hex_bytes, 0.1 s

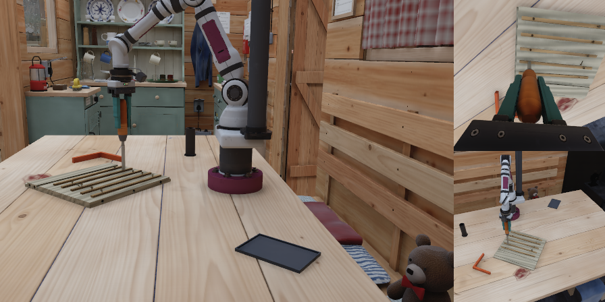R -328 215 1314, 0 100 0, -56 0 -83, 30. Camera 1149, 1 22 98, 100 -2 0

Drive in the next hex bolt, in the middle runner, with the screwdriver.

8018007F3800800800FFF
